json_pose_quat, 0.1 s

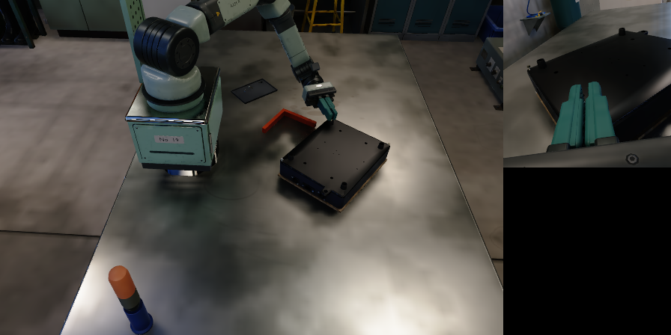R 440 110 93, 37 -92 -15, -93 -38 2, 6. Camera 266 -872 831, -5 70 -71, 100 7 -1
{"arm": {"position": [0.440, 0.110, 0.093], "rotation": [0.370, 0.633, -0.418, 0.536], "gripper": 0.006}}

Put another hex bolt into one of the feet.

{"arm": {"rotation": [0.370, 0.634, -0.418, 0.535], "gripper": 0.026}}
